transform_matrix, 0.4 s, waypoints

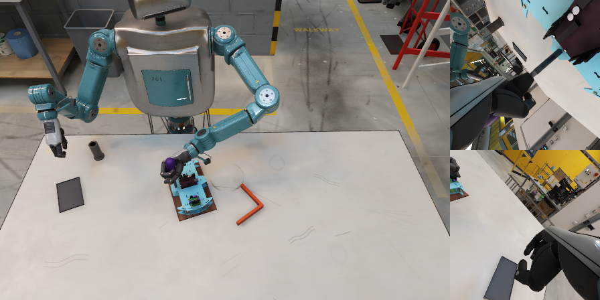R 460 -360 222, 0 0 -100, 98 17 0, 4, tips 18 33 106, 18 61 107, 6 43 74. L 565 21 162, 96 -22 -16, 24 96 13, 0, tips 36 -62 103, 20 -35 71, 5 -34 70. Base. Camera 1229 234 1148, -64 0 -77, 1 100 -1
right matrix: -0.173 0.985 0.004 0.460 0.985 0.173 0.001 -0.360 0.000 0.004 -1.000 0.222; gripper: 0.004; thumb: 0.018 0.033 0.106; index: 0.018 0.061 0.107; middle: 0.006 0.043 0.074
left matrix: -0.123 0.240 0.963 0.565 0.164 0.962 -0.219 0.021 -0.979 0.131 -0.158 0.162; gripper: 0.000; thumb: 0.036 -0.062 0.103; index: 0.020 -0.035 0.071; middle: 0.005 -0.034 0.070
base: 0.000 0.000 0.000

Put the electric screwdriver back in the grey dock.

right matrix: -0.173 0.985 0.004 0.460 0.985 0.173 0.001 -0.360 0.001 0.004 -1.000 0.222; middle: 0.006 0.043 0.075
left matrix: -0.116 0.223 0.968 0.565 0.162 0.966 -0.203 0.023 -0.980 0.133 -0.149 0.179; thumb: 0.034 -0.065 0.102; index: 0.022 -0.047 0.056; middle: 0.006 -0.044 0.057
